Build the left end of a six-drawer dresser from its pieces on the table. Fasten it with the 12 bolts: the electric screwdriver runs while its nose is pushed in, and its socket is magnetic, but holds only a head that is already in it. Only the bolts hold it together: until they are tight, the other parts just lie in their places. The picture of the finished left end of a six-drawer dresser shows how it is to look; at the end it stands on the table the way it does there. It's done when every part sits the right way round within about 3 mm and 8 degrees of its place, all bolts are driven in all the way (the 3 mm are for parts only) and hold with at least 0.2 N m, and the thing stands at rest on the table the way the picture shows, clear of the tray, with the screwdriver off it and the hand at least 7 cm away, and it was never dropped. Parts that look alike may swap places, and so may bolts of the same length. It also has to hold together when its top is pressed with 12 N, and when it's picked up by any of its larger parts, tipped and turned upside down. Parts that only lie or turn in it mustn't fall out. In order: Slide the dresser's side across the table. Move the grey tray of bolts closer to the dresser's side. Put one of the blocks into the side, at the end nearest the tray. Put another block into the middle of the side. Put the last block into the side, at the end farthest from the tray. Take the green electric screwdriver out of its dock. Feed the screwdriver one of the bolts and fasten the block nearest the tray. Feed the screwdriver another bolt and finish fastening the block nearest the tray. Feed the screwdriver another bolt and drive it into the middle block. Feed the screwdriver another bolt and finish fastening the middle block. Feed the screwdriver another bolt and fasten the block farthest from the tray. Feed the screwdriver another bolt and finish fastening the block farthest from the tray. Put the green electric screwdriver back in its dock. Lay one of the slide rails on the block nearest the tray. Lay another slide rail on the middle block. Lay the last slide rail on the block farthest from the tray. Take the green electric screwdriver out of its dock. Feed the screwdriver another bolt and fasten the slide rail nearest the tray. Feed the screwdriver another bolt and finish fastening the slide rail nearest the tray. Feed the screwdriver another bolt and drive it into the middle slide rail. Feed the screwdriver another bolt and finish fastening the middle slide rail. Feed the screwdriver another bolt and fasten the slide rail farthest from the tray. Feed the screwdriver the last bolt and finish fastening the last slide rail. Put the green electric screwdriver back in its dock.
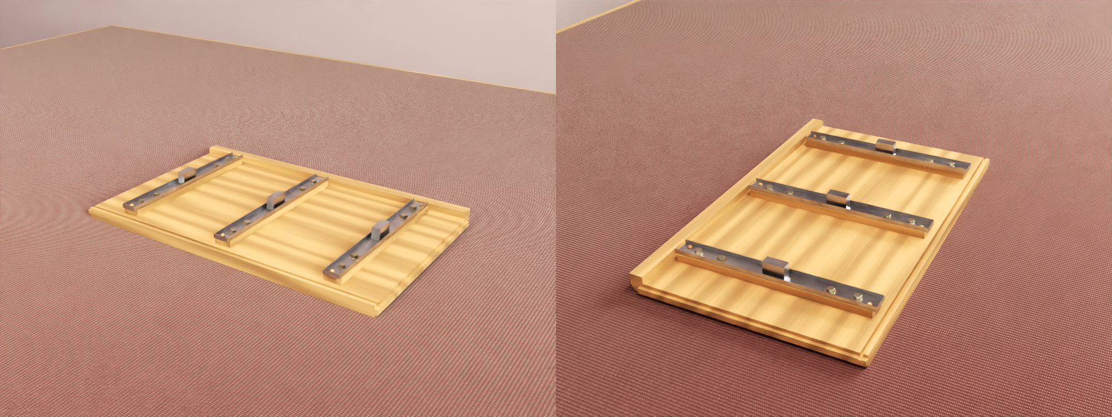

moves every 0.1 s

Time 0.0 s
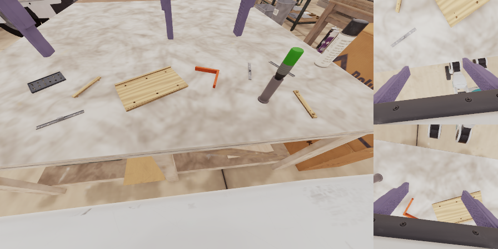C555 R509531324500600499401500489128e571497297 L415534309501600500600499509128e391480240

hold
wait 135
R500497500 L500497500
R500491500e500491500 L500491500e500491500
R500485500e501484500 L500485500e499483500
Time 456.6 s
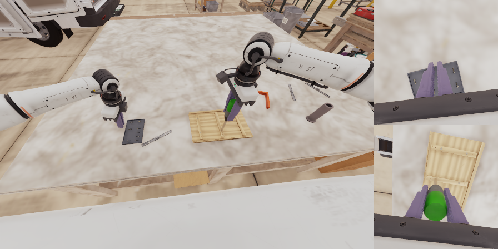C555 R546610332498600501486499599038e609545292 L418634336476597502503499600008e390552277

hold
hold
L501502501
L504505501499499500500
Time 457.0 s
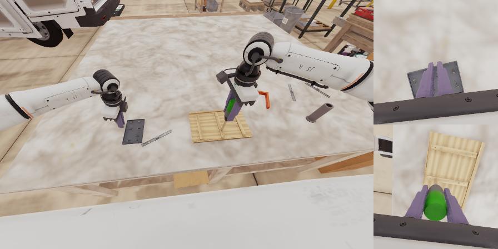C555 R546610333498600501486499599038e609545292 L418635336476597502503499600008e391552277

R501504499 L506510500
L508513499500498500500
L508514499
R500503499 L506512500500499500500
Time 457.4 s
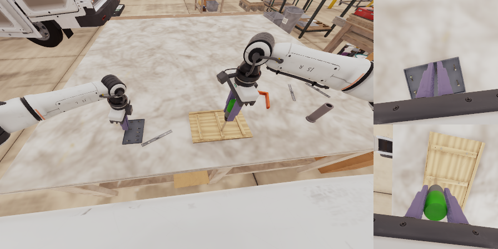C555 R546610333498600501486499599038e609545292 L422640336476597501501499600008e394555279

L503509501
L502507500
R500504499 L500505500
L500503500
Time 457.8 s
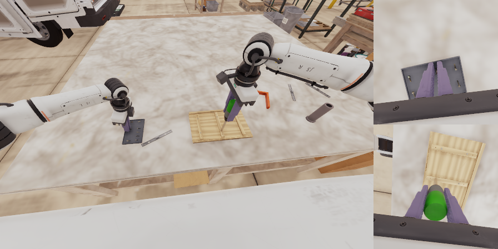C555 R546610333498600501485499599038e609545292 L422643336476597501500499600008e395556279

L500502500
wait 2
L500500501500500500503
R501504499 L500500501500500500503
L500500500500500500503
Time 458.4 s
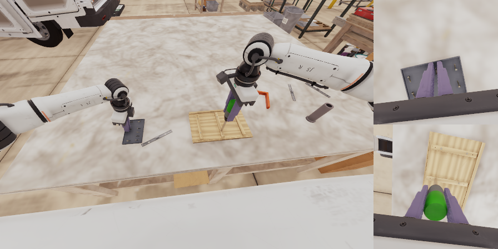C555 R546610333498600501486499599038e609545292 L422643336476597501500499600008e395556279

L500500500500500500503
R500504499 L500500500500500500503
L500500500500500500495
hold
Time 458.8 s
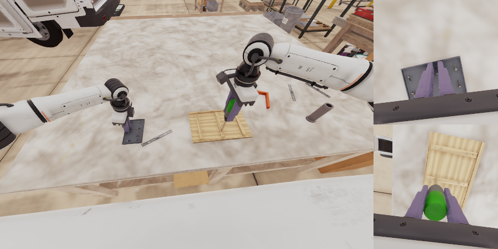C555 R546610333498600501486499599038e609545292 L422643336476597501500499600011e395556279

R501505499
hold
hold
hold
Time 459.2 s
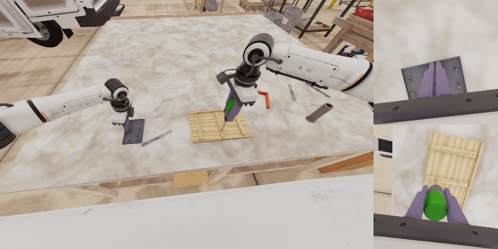C555 R546610333498600501486499599038e609545292 L422643336476597501500499600003e395556279

hold
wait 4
L501500501500500499500
L503500501500500496500
L503501501500500492500
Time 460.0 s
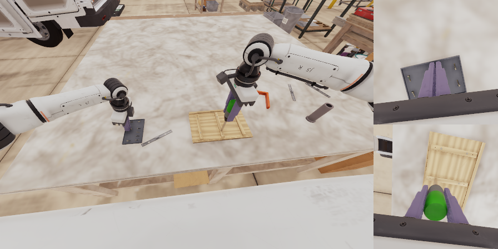C555 R546610333498600501486499599038e609545292 L423643336479598501500499600003e394556279

L502502500500500488500
L501503500500500487500
L501503500500500489500
L501502500500500493500
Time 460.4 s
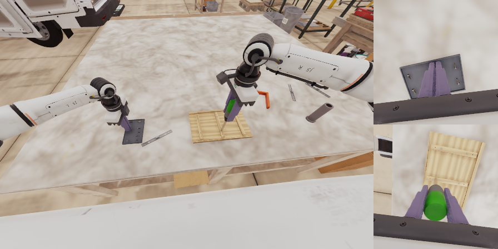C555 R546610333498600501486499599038e609545292 L423644336496600501500499600003e389557275

L501502500500500496500
hold
hold
L500501500500500500495
hold
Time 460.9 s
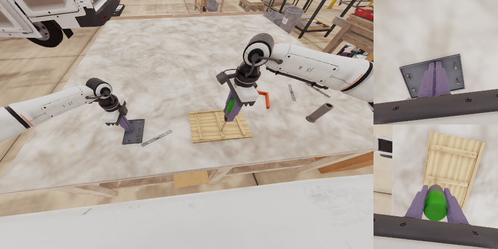C555 R546610333498600501486499599038e609545292 L423644336500600501500499600003e388558273

hold
hold
hold
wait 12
R500504499
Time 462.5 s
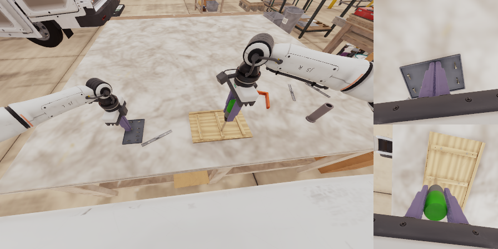C555 R546610333498600501486499599038e609545292 L423644336500600501500499600002e388558273

R500500499
R500495499
R500495499
R500496499
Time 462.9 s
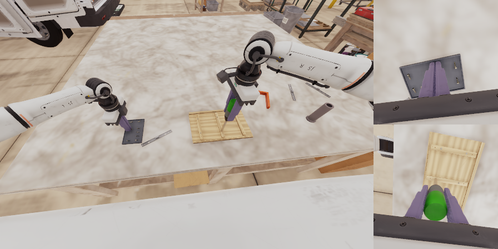C555 R546609332498600500486499599038e609545292 L423644336500600501500499600002e388557273

hold
hold
hold
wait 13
R500498504497500500500
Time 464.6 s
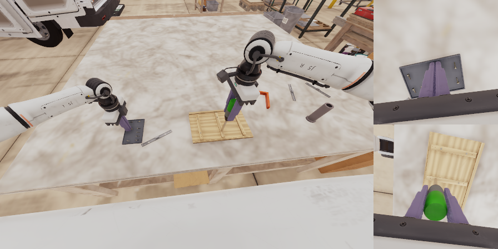C555 R546609332498600500486499599038e609545292 L423644336500600501500499600002e388557273

R500498512490500499500
R499499518485500498500
R498500520484500498500
R498502519485500498500 L500500500
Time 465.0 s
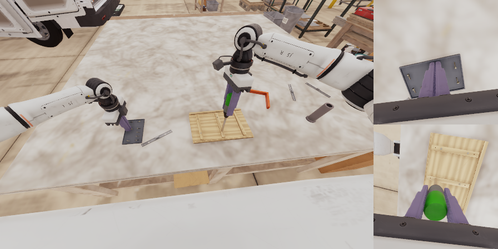C555 R545609339500598478486522597038e597545300 L423644336500600501500499600002e388557273

R497504519485500498500 L500497500
R497502515488500498500 L502493500500499499500
R498496509 L507489500501499496500
R498489505e496489502 L515486500502499491500
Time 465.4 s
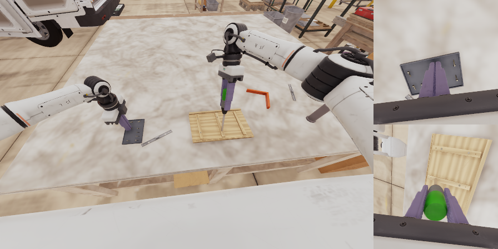C555 R544610344502592461487539591038e580545306 L425641336503600501499499600002e387557272

R494481504502500501500 L526484502503497484500e491498491
R486476504503500501500 L537485503504496478500
R477475503506500500500e496478501 L547485503506495472500
R469475500508500500500 L553486502506494468500e490518480
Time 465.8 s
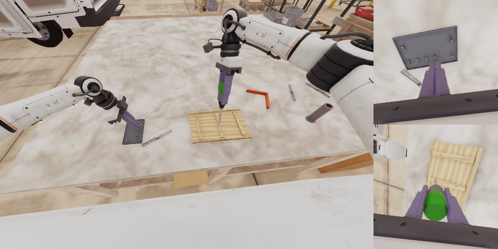C555 R538602346501594466486534593038e578539307 L441636337534594508492494600002e383559267

R463474497509500501500e494482501 L555485505507493466500
R461475496509500501500 L555486505507493465500
R460473497509500502500 L555482506507493465500
R460475496509500502500 L554483504507494466500
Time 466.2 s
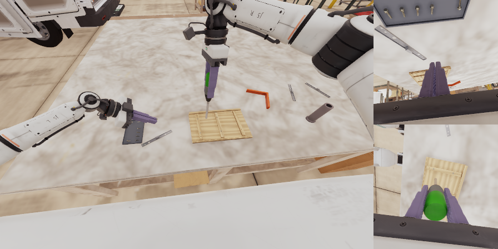C555 R521590345500598480486520597038e575530308 L465628339574563522478492597002e383570260

R459474496510500501500 L552482504507494466500
R459474496510500501500 L548482503507493468500
R462477496509500501500 L542483503506494473500
R469481497507500501500 L535486504504495479500
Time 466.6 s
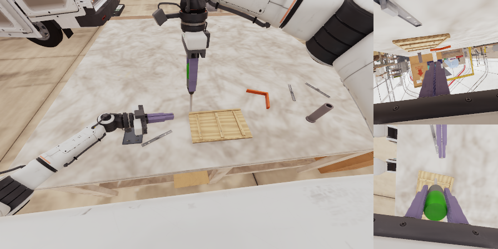C555 R503579343499600495486505599038e566523308 L487620341592521534466496594002e394589253

R479486499505500501500 L526488504503497486500
R488491500503500501500 L517491503502498493500
R495496500 L509494502501499497500
L504497501500500499500
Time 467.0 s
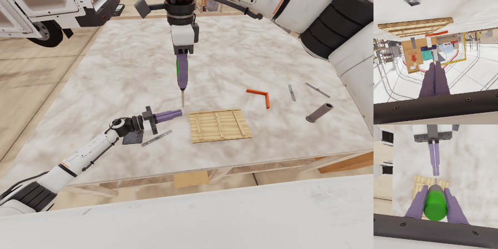C555 R497575343498600500486499599038e561521308 L495615342593507537463498593002e401596252

L502499500
hold
hold
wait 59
L501499500500500500509
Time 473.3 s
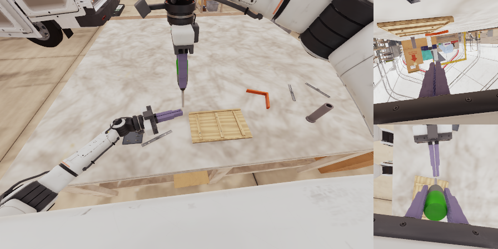C555 R497575343498600500486500599038e562521308 L495615342593507537463499593002e401595252

L502496500
L504493499
L504492499
L503491500
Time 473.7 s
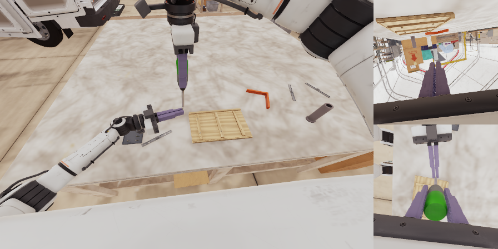C555 R497575343498600500486500599038e562521308 L497613342593507537463499593002e400595252

L502492500
L501494500
L500495500
L500494500
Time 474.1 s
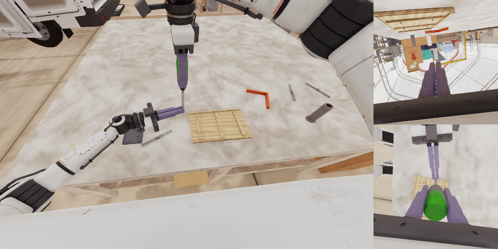C555 R497575343498600500486500599038e562521308 L497610342593507537463499593002e399594253

L500493499
L500493499500500499509
L500494500
L500494500
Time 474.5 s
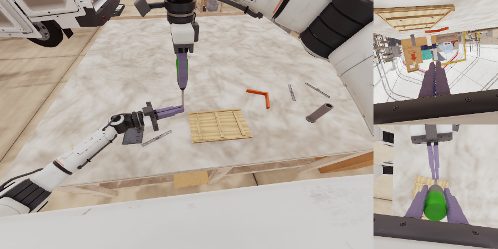C555 R497575343498600500486500599038e561521308 L497609342592507537463499593003e398593253

hold
L501496500
hold
R500502500
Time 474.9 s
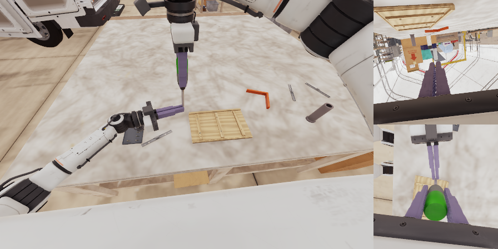C555 R497574343498600500486500599038e561521308 L497608342593507537463499593003e398593253

hold
L500498500
L500498500
hold
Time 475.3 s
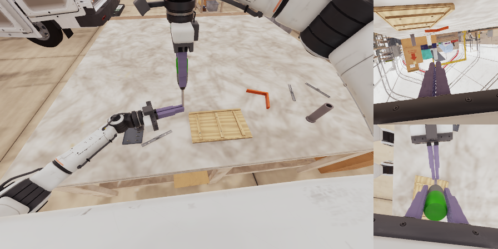C555 R497574343498600500485500599038e561521308 L497608342593507537463499593003e398593253

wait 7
L500499500
L501502500
L501504500
L500503500
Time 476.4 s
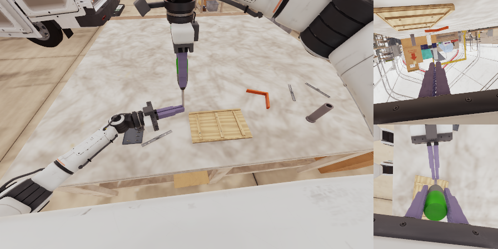C555 R497575343499600500486500599038e561521308 L497609342593507537463499593003e399593253

L500502500500500500514
L500501500500500500507
hold
hold
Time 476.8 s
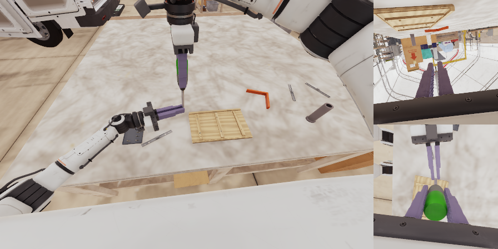C555 R497575343498600500486499599038e561521308 L497609342593506537463499593009e399594253

L500501499
hold
L500502499
L500504500
L500507500
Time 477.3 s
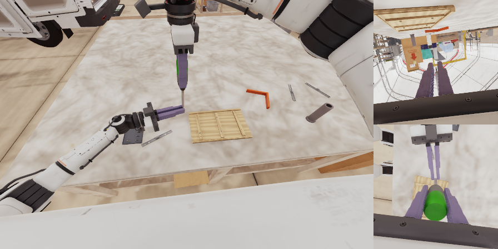C555 R497575343498600500486500599038e562521308 L497610342593506537463499593009e399594253

L500511500
L500513500
L500510500
L499507500
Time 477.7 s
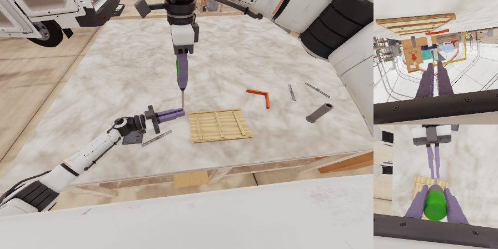C555 R497575343498600500486500599038e562521308 L497615342593506537463499593009e402596252

hold
hold
hold
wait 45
R502499500 L499500499
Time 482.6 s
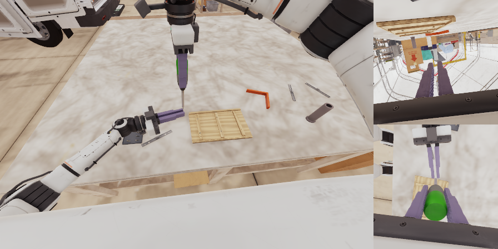C555 R497575343498600500486500599038e562521308 L497615342593506537463499593009e402596252

R505500501 L497500498
R511502503 L495498496497501500500
R519505504 L494495493492502500500
R526507505 L496492490484503500500
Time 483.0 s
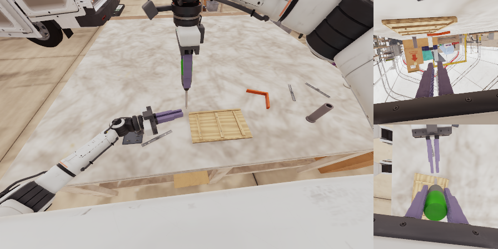C555 R502577344498600500486499599038e566522308 L495614340593508535464505593009e399594252

R532508505 L498491487475504500500
R536509506 L499491485467505501500
R537511507 L500494484461504503500
R536511507 L499498485459501505500e484461524
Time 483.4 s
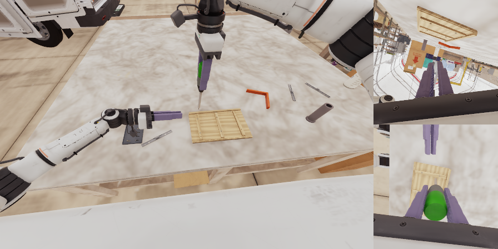C555 R517581347498600500486499599038e579525306 L495610334595524522469547582009e390581259

R535510507e526504492 L496502487459498507500
R535509507 L492506489461495509500
R535508507 L488510490462492511500
R536510506 L484512493463488512500
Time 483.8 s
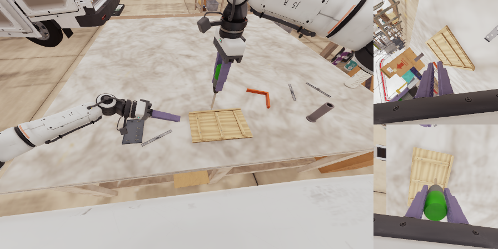C555 R533585350498600500486499599038e590527303 L491612330589546507455580539009e386565267

R536510507 L481513495464485514500
R535510508 L478513496466483516500
R534509508 L475513497467480517500
R533508508 L472514498469476517500
